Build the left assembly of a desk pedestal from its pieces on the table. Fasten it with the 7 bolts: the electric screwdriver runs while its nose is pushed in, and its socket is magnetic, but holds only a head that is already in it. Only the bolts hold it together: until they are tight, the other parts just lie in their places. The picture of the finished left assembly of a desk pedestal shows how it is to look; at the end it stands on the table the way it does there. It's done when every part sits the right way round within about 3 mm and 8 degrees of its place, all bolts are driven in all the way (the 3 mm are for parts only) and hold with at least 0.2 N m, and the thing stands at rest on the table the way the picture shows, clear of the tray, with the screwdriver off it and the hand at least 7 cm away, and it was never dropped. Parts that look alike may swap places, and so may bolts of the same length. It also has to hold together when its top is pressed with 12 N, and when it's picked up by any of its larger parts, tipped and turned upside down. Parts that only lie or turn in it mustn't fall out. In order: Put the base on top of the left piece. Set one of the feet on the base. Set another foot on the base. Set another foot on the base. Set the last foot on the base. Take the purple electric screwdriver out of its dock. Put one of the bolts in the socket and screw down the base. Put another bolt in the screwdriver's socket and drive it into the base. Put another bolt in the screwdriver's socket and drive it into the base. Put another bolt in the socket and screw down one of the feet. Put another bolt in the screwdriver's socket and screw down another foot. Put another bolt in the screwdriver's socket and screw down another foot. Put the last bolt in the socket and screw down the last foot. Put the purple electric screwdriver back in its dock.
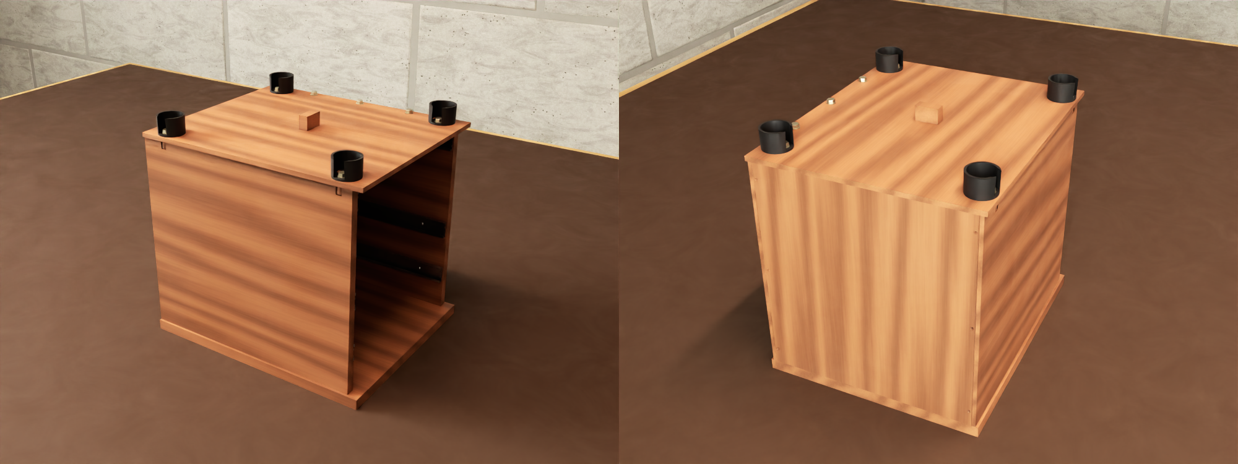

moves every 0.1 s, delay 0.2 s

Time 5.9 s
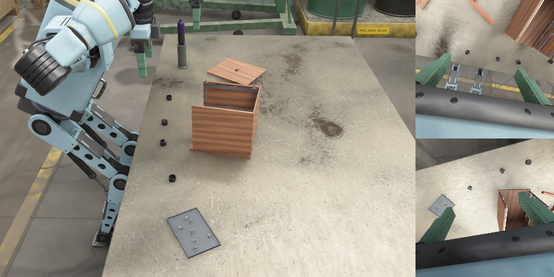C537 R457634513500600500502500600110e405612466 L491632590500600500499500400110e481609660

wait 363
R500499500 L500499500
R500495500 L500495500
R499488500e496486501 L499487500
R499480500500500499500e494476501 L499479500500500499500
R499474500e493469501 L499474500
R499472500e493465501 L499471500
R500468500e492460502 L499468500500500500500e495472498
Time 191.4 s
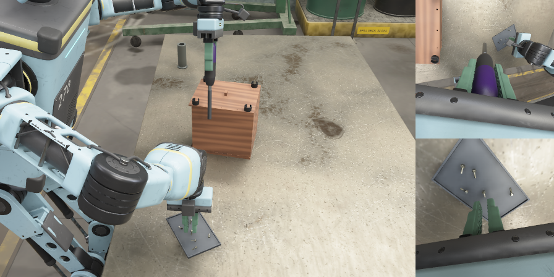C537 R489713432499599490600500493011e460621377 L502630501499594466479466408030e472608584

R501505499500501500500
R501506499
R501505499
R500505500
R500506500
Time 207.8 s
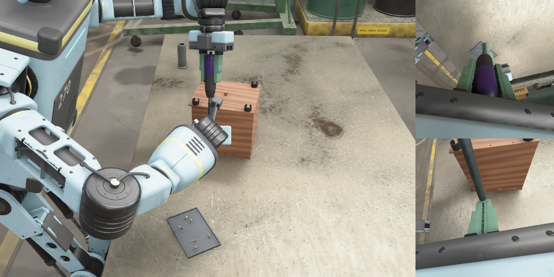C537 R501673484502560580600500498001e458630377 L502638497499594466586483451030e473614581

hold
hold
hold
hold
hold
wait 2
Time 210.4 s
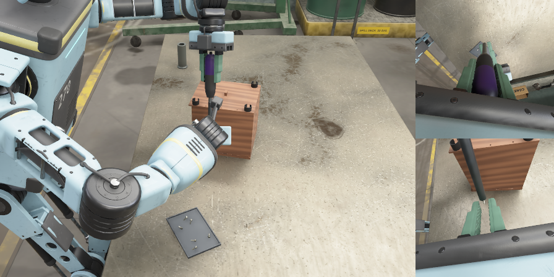C537 R501673484502560580600500498014e458630377 L502638497500594466586483452030e473614581

R500505495 L500492503
R499511489499500501500 L503486507502499500500
R495519481496501501500e493499491 L514482517507499500500
R492525474491501501503 L526481526512499500500e503473494
R491527471482502503500 L534486531515498500500e502463493
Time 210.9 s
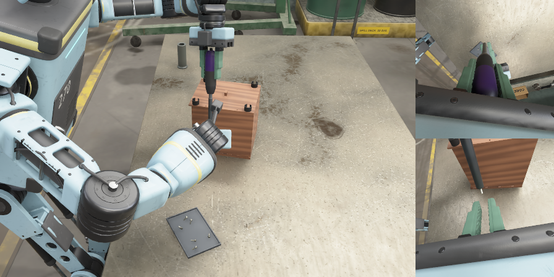C537 R501676482502560580600500498013e456631375 L503634499500595468586484452030e473612581

R489527470474503505495 L536494532516498499500e500462491
R490525468471504505500 L533502530515498499500e500471490
R489526466471504504500 L525510523512499499500e501482491
R487528465471504504500 L514516512507499500500
R489523466471505503500 L505511503502500499500
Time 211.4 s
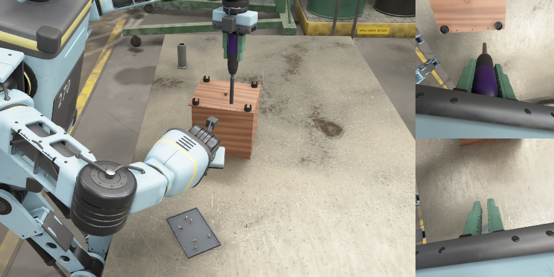C537 R496690466501585553600504492011e457622373 L519629515500600493588497452030e474595577

R489524467470505502500 L500507500
R489524470472504502500
R490525473479503501500
R492524479487502501500
R495520488494501501500
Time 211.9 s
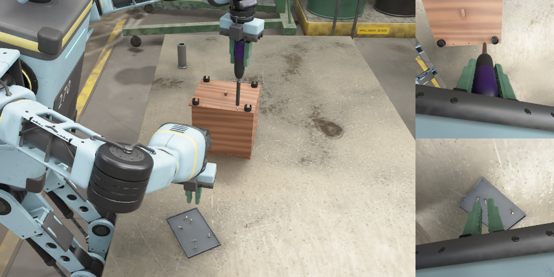C537 R490704448498600502598502481011e464618381 L523635518501600500588499452030e474595576

R498513497498500500500
R499507500
hold
R500500500
hold
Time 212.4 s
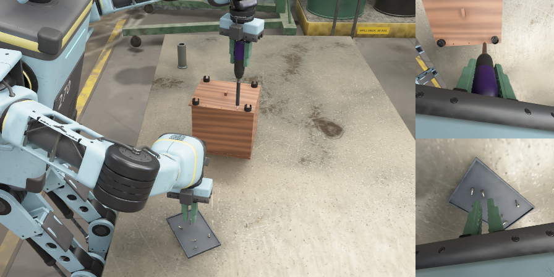C537 R488714442498599490598500479011e465622384 L523635518500600500588499452030e474595576

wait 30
L500500501
L500501501
L500503501
L500504500
hold
L501501500
